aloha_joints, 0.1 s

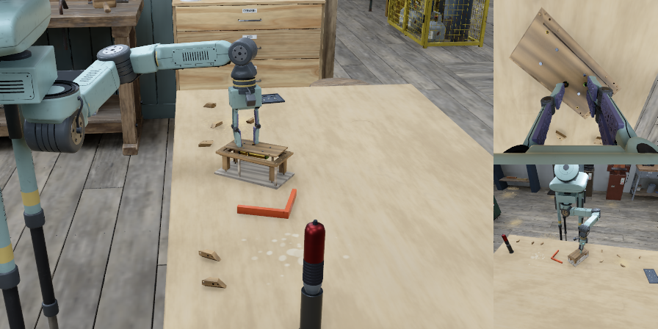R joints -77 99 82 94 76 94 64, 698 238 105, 3 -9 -100, -99 -13 -2, 39. Torso joints 581. Base. Camera 559 -1406 760, 8 91 -41, 100 -9 0
[-1.343, 1.727, 1.436, 1.643, 1.332, 1.633, 1.114, 0.32, 0.581, 0.000, 0.000, 0.000]

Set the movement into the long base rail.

[-1.350, 1.726, 1.442, 1.661, 1.346, 1.623, 1.110, 0.25, 0.581, 0.000, 0.000, 0.000]
